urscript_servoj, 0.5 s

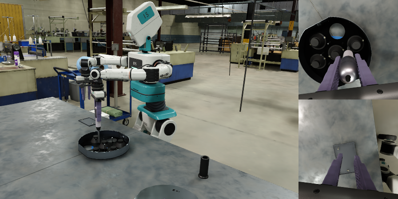R joints 86 44 -84 105 -92 94 -26, 451 -190 928, 1 0 -100, -100 5 0, 30. L joints 94 46 -95 89 -87 88 38, 512 254 926, 1 0 -100, -10 -100 0, 36. Torso joints 356. Base. Camera 932 1531 1409, -49 -83 -27, -86 50 3
servoj([1.5024, 0.7679, -1.4627, 1.8336, -1.6044, 1.6370, -0.4546]) # right
rq_move(196) # right
servoj([1.6459, 0.7955, -1.6649, 1.5595, -1.5159, 1.5334, 0.6695]) # left
rq_move(184) # left
set_torso([0.356])
set_base([0.000, 0.000, 0.0000])

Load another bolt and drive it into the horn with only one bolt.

servoj([1.5030, 0.7673, -1.4627, 1.8328, -1.6042, 1.6374, -0.4548]) # right
servoj([1.6446, 0.7998, -1.6624, 1.5603, -1.5125, 1.5302, 0.6667]) # left
rq_move(254) # left
set_base([0.000, 0.000, 0.0005])
